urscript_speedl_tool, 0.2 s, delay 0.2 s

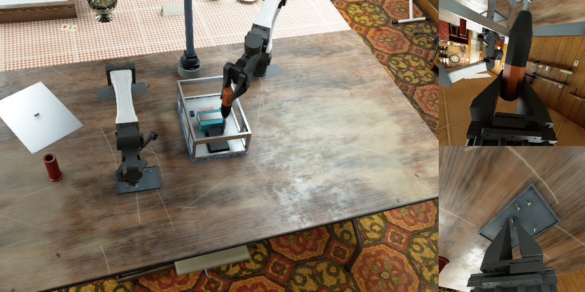R -165 1293 903, 0 100 1, 94 1 -33, 13. L 125 1098 1096, -52 33 -79, 83 -1 -55, 34. Camera 2071, 7 78 63, 100 -9 0

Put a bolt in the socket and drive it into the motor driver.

speedl(in_tool([0.000, 0.000, 0.000, 0.00, 0.00, 0.00]), a=5) # right
rq_move(210) # right
speedl(in_tool([0.004, 0.001, 0.006, 0.00, -0.02, 0.01]), a=5) # left
rq_move(174) # left
